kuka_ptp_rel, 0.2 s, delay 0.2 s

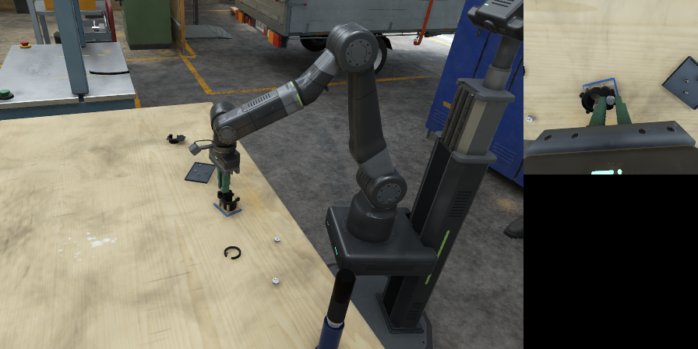R joints -6 30 88 0 62 159, 533 -16 823, 0 0 -100, 45 -89 0, 16. Torso joints 280. Base. Camera 513 942 1488, -8 -84 -54, -100 5 6

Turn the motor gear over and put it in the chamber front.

PTP_REL {A1 -0.03, A2 0.13, A3 0.18, A4 0.00, A5 -0.31, A6 0.03}
GRIP(8.1)
